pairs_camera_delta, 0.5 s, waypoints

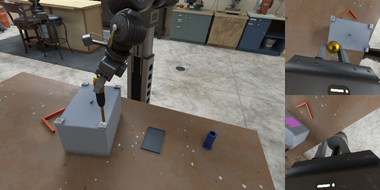R -583 -354 984, 8 91 41, -74 -22 63, 39. L -141 -31 543, -51 66 56, 14 -58 80, 34. Base. Camera 678, 5 -81 -58

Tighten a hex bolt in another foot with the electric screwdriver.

R: position x=+0 y=+0 z=+0 | L: position x=-121 y=-10 z=-2 rotation rx=+1.1 ry=-23.4 rz=-18.3 grip=-34 | base forward=+0 left=+0 turn_left=+0.0
